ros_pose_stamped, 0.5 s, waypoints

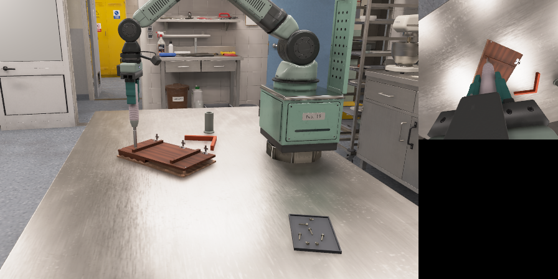R 566 -38 212, 1 0 -100, -24 -97 0, 32. Camera 513 1210 443, -16 -94 -29, -99 16 0
pose: {position: {x: 0.5655, y: -0.0383, z: 0.2121}, orientation: {x: 0.992, y: -0.122, z: 0.005, w: 0.002}}
gripper: {position: 0.0316}

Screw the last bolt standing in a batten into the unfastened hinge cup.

pose: {position: {x: 0.5652, y: -0.0382, z: 0.2084}, orientation: {x: 0.992, y: -0.122, z: 0.005, w: 0.002}}
gripper: {position: 0.0000}
